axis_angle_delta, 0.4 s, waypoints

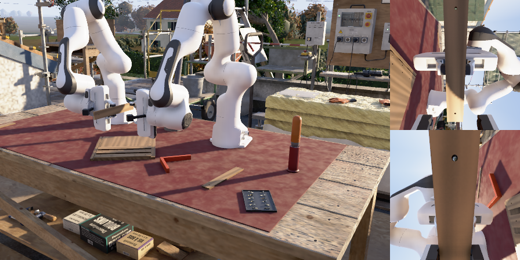R 440 0 949, 0 100 0, 0 0 -100, 33. L 406 84 949, 1 -100 0, 0 0 100, 50. Camera 1625 1195 1341, -80 -52 -28, -55 84 1

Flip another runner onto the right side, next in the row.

right position: 0.0 0.0 0.0; gripper: 0.0
left position: -0.1 -6.2 0.1; rotation: -0.07 -0.97 -0.22 0.5
